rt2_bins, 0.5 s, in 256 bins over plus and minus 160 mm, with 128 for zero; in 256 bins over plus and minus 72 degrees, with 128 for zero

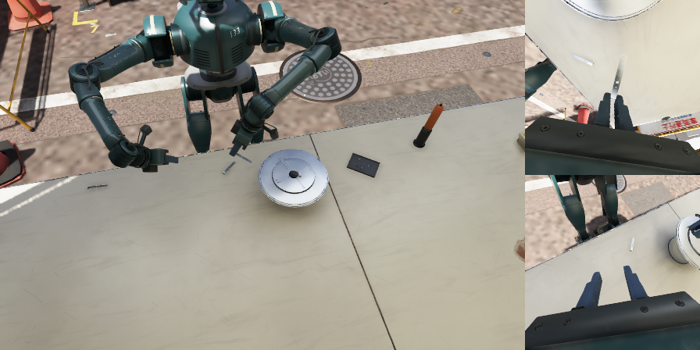R 471 -240 949, -38 48 -79, 36 86 35, 40. L 490 -19 964, 0 -46 -89, 87 -44 23, 9. Base. Camera 1240 -89 1914, -55 12 -83, 22 98 0

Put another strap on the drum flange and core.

0 106 48 92 97 126 90 162 173 178 106 157 137 175 238 128 128 128
